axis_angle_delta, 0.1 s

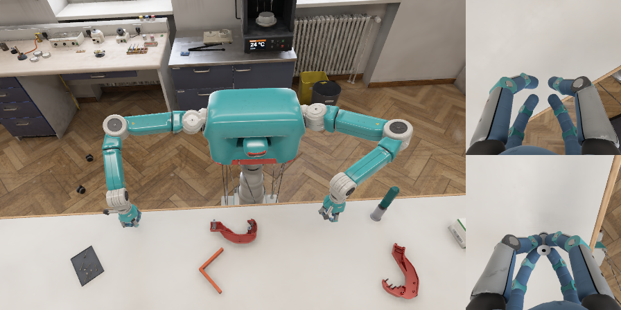R 364 -563 817, 0 0 -100, -72 69 0, 13, tips 0 -12 123, 12 0 123, 0 14 123, -13 0 123. L 398 298 908, 0 0 -100, 13 -99 0, 22, tips 0 18 123, 18 0 123, 0 -18 123, -18 0 123. Base. Camera 962 -74 1930, -67 -2 -74, 1 100 -4

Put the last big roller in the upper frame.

right position: 0.0 2.7 2.4; rotation: 0.72 0.05 -0.69 7.9; gripper: 0.0; thumb: 0.0 1.1 -0.6; index: -1.8 0.0 -1.0; middle: 0.0 -1.6 -0.8; ring: 1.7 0.0 -0.9
left position: 0.0 0.0 0.0; thumb: 0.0 0.0 0.0; index: 0.0 0.0 0.0; middle: 0.0 0.1 0.0; ring: 0.0 0.0 0.0
base: 0.0 0.0 0.0
